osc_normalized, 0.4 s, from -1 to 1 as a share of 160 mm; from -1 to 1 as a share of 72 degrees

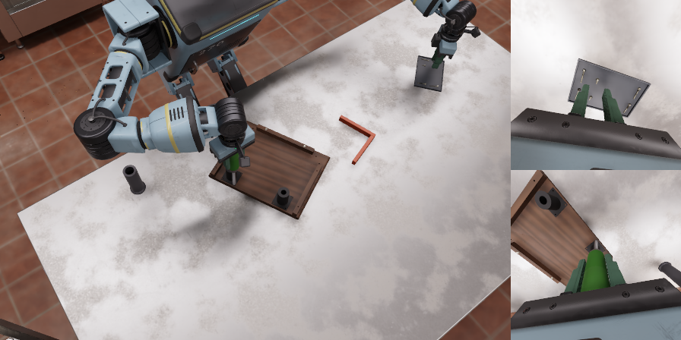R 470 -215 927, -2 0 -100, 0 -100 0, 33. L 489 642 798, 0 -1 -100, 70 -72 0, 26. Base. Camera 986 -524 1961, -39 29 -88, 59 81 1

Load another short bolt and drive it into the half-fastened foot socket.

[0.000, 0.000, 0.000, 0.000, 0.000, 0.000, 1.00, 0.000, 0.000, 0.000, 0.000, 0.000, 0.000, 0.53, 0.000, 0.000, 0.000]
